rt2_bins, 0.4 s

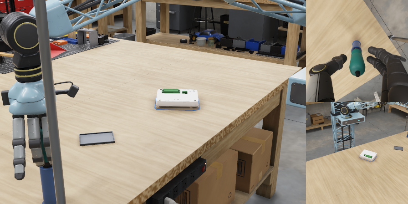R 549 764 155, -3 -2 -100, -74 67 1, 59, tips 0 -42 176, 30 40 178, 0 40 178, -30 122 159. Camera -187 1253 602, 59 -72 -36, -78 -63 -1

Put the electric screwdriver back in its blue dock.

0 128 128 145 128 128 128 157 128 128 128 128 128 128 128 128 128 128 128 128
